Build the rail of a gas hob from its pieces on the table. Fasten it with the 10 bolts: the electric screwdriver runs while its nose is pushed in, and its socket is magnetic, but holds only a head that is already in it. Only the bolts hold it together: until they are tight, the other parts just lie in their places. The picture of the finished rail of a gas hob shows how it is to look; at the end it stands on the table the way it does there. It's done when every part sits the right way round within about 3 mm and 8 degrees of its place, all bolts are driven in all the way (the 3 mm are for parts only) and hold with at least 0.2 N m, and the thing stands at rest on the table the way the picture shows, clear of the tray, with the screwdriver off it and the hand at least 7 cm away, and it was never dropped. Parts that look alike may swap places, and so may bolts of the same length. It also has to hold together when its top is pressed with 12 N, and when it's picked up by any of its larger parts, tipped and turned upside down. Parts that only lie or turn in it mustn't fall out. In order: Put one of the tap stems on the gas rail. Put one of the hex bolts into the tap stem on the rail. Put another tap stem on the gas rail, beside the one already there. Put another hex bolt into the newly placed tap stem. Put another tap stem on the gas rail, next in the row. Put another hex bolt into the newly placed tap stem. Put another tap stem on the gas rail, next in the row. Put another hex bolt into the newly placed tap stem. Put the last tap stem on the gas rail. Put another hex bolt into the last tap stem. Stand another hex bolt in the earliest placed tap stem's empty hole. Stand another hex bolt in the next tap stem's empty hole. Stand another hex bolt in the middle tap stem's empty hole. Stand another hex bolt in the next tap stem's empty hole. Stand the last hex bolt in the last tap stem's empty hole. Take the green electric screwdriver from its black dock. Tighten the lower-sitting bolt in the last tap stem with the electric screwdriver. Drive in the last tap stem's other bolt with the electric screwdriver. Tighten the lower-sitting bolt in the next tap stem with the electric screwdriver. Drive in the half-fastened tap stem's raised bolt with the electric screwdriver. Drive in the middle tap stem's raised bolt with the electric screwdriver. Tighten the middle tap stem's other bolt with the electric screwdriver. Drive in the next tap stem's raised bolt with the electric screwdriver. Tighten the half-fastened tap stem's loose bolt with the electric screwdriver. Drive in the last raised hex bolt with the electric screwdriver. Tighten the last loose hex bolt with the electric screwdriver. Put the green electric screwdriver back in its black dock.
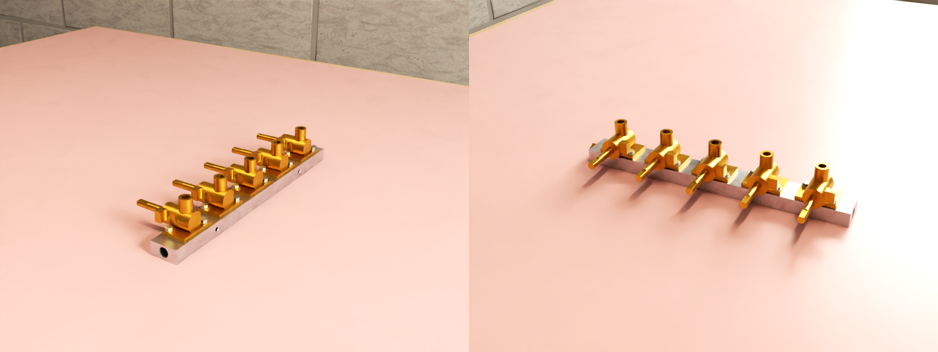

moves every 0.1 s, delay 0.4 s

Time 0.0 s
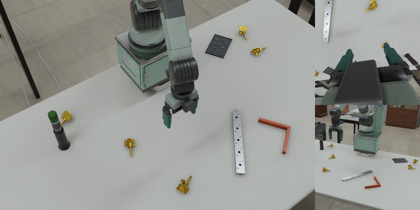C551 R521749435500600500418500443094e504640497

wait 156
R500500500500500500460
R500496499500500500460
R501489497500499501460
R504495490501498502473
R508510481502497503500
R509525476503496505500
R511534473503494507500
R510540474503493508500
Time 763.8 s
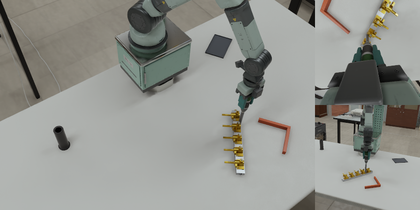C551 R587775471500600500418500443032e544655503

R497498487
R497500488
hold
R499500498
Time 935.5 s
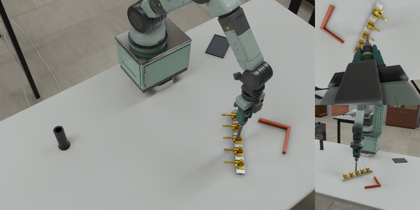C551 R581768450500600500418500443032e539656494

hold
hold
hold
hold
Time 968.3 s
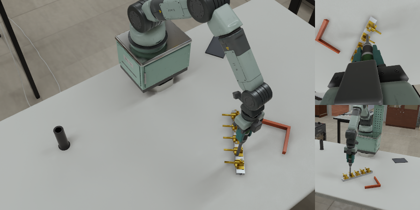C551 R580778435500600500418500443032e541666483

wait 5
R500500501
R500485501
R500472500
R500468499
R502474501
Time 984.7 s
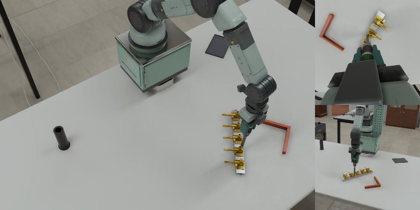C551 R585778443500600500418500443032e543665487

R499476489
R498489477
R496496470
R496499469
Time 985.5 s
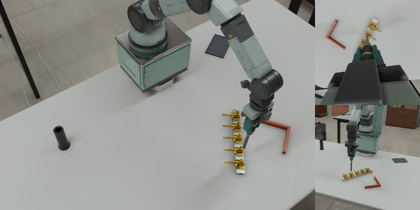C551 R584763433500600500418500443032e539661487

hold
R500499500
hold
hold
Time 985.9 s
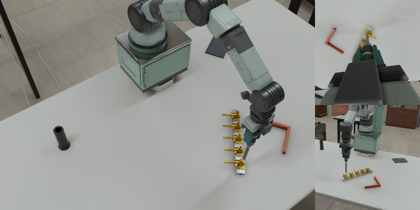C551 R583764423500600501418500443032e539668481

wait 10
R498501501
R495505505
R494506505
R496505503
R499504501
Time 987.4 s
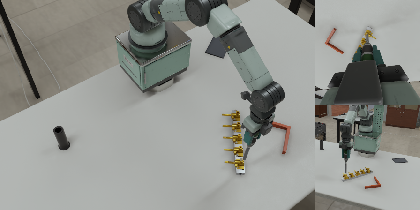C551 R583764423500600500418500443032e539668481

R500504501
R500504500
R500504500
R500504500
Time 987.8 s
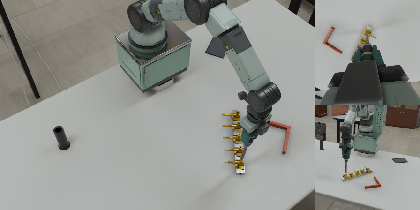C551 R581766425500600500418500443032e538667481

R500505500
R499505500
hold
R498503500
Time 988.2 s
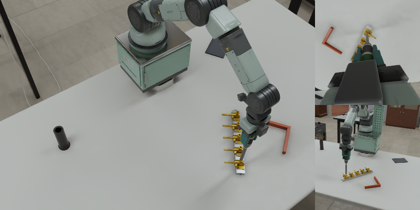C551 R581768425500600500418500443032e539668480

hold
hold
hold
hold
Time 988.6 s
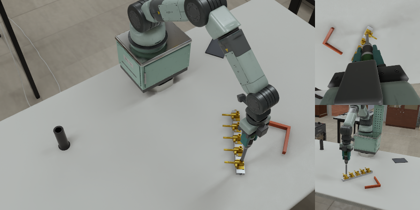C551 R582769425502600500418501443032e538668480

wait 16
R499501501
R501498500
R501495500
R501493500
R500491500
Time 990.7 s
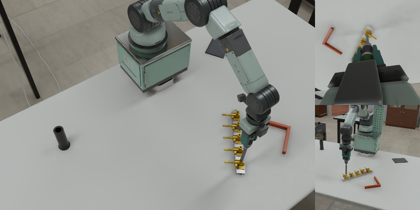C551 R582769425501600500418501443032e539668480

R500491500
R500492500
R500495500
R499497498
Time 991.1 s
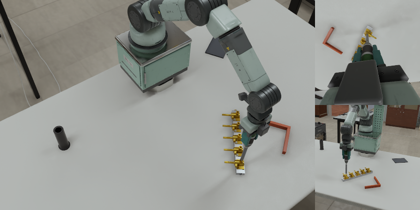C551 R582767425500600500418500443032e539667481

R497498495
R495499492
R494502491
R496506493
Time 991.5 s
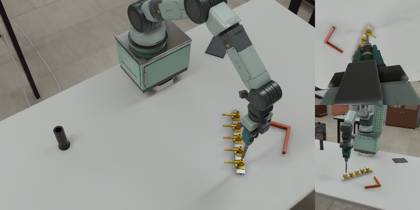C551 R582764425500600500418500443032e538666481

R498511497
R500513499
R500513500
R500511500
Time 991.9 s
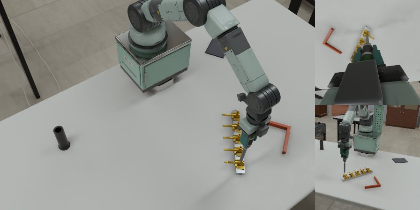C551 R580765421500600500418500443032e537667480

R500509500
R500507500
R500504500
R500502500
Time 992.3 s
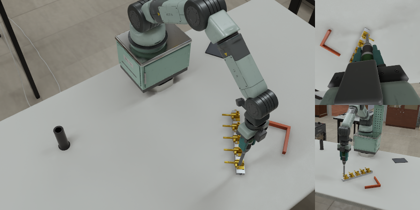C551 R580770421500600500418500443032e538670478

R500502500
R500502500
hold
hold
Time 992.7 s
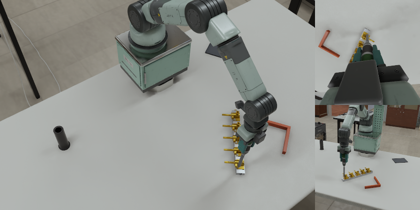C551 R580773421500600500418500443032e539672477

hold
hold
hold
hold
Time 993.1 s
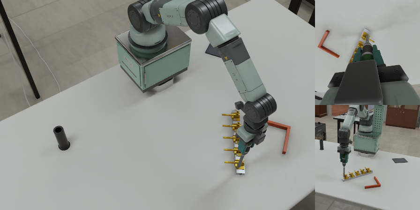C551 R580774421500600500418500443032e539672477

hold
R500501500
R500502500
R500502500
R500501500
R500502500
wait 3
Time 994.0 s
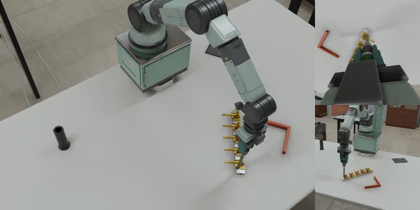C551 R580775421500600500418500443032e539673477

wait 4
R500501500
R500504500
R500506500
R499506500
R499505501
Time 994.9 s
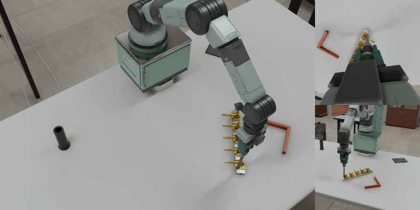C551 R580776421500600500418500443032e539673477

hold
R500505501
hold
hold
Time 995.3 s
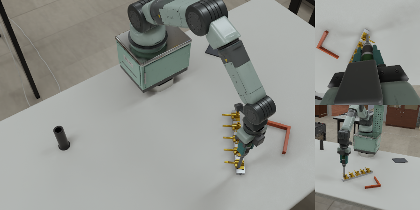C551 R579777421500600501418500443032e540674476

R499505501
R499506501
hold
hold
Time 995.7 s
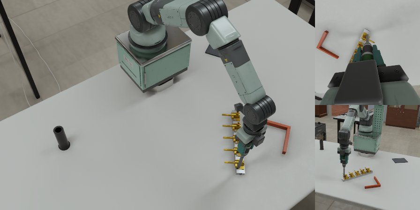C551 R580777421500600500418500443032e540673476

hold
hold
R500506501
hold
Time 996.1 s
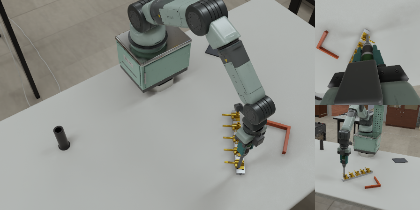C551 R579777421500600500418500443032e540674476

hold
hold
hold
hold
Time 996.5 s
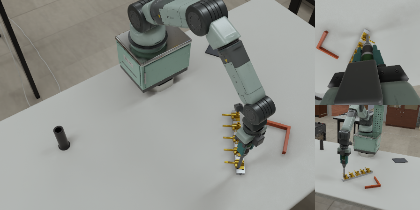C551 R580777421500600500418500443032e540674476

R499506501
hold
hold
hold
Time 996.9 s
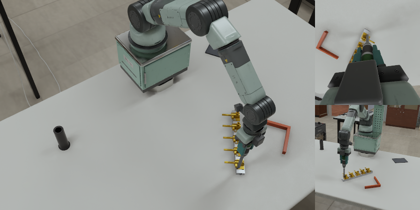C551 R580777421500600500418500443032e540674476

hold
hold
hold
hold
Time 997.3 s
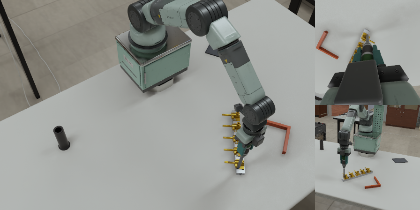C551 R579778421500600500418500443032e540674476

R500506501
hold
hold
hold
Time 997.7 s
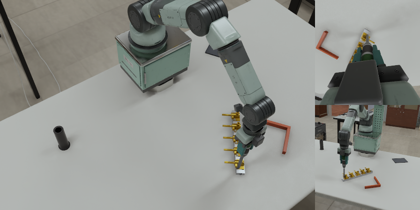C551 R579778421500600500418500443032e540674476

hold
hold
hold
R499506501
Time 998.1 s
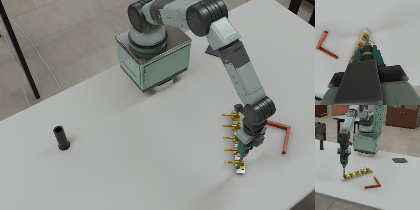C551 R580778421500600500418500443032e540674476

hold
hold
hold
hold
